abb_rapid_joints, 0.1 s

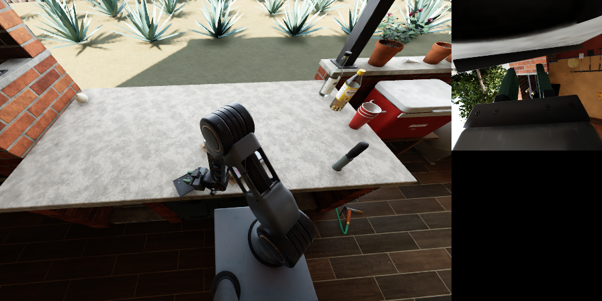R joints -36 43 136 149 62 0, 349 317 40, 34 81 -47, -92 39 0, 34. Torso joints 458. Base. Head -4 54. Camera 13 162 716, 59 -4 -81, -7 -100 0
MoveAbsJ [-36.3,43.3,136.3,148.8,61.5,0.2], vmax, fine, tool0;
g_MoveTo 34.0;
Set_torso [458.0];
Set_base [0.0,0.0,0.0];
Set_head [-3.9,54.0];

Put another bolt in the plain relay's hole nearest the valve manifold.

MoveAbsJ [-36.4,43.8,136.1,148.8,61.8,0.1], vmax, fine, tool0;
Set_head [-4.1,54.0];
